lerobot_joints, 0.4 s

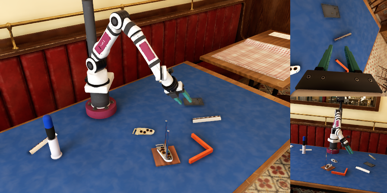R joints 31 31 107 44 51 10, 450 -107 156, 49 39 -78, 87 -24 42, 40. Camera 354 -1134 804, -8 85 -52, 100 9 0
{"j1.pos": 31.4, "j2.pos": 30.6, "j3.pos": 107.1, "j4.pos": 44.5, "j5.pos": 51.3, "j6.pos": 10.0, "grip.pos": 50}

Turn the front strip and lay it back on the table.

{"j1.pos": 25.4, "j2.pos": 34.6, "j3.pos": 107.4, "j4.pos": 59.8, "j5.pos": 40.5, "j6.pos": 22.9, "grip.pos": 50}
